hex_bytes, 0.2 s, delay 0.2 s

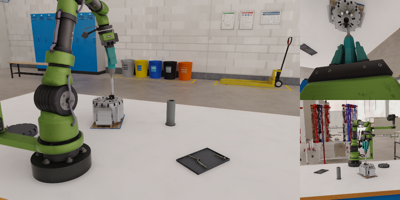R -167 102 1040, 20 98 7, -34 0 94, 36. Camera 383, 0 26 97, 100 -1 0

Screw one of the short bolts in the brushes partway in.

80180D812800800800B9F
